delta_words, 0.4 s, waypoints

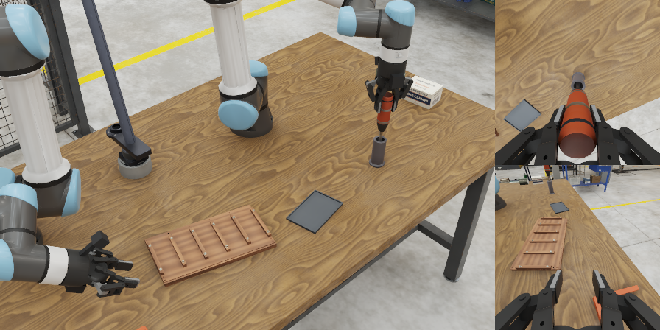R -291 981 845, 74 57 35, 42 1 -91, 46. L 373 923 1410, -1 100 -2, 98 2 18, 37. Camera 1140, -2 63 78, 100 2 0

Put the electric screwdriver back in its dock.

R right 0 L down 38 near 1 tipaway 0 close 37
